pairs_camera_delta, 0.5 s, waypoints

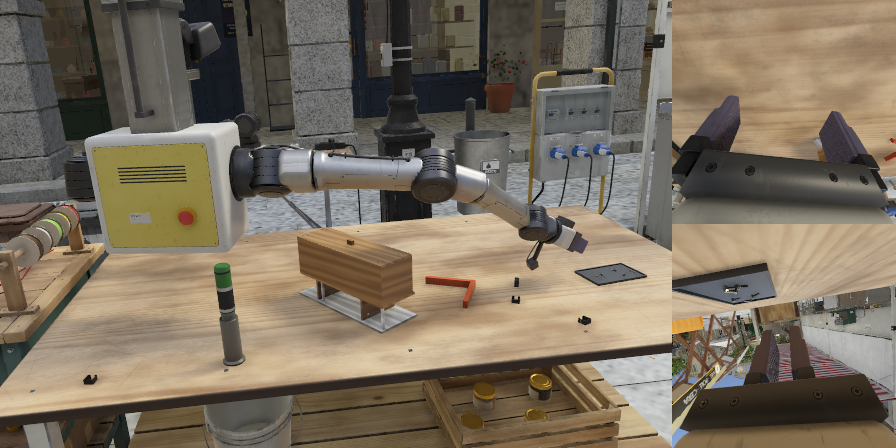R 648 54 1501, 85 33 42, -33 -28 90, 16. L -257 -138 1756, 6 95 30, 99 -2 -15, 94. Base. Camera 629, -6 -95 -30

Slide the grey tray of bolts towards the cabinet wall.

R: position x=+12 y=+53 z=+16 rotation rx=+0.0 ry=+5.3 rz=+1.2 | L: position x=-1 y=+0 z=+1
